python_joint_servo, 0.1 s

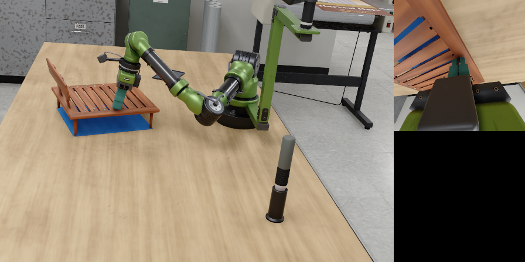R joints -63 108 -122 106 -9 -149 31, 436 138 94, 23 0 -97, 0 100 -1, 6. Camera 432 1802 748, -14 -90 -40, -99 11 10
arm.servo_j([-1.103, 1.888, -2.132, 1.842, -0.163, -2.596, 0.546])
arm.gripper.move(0.006)

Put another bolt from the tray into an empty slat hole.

arm.gripper.move(0.000)
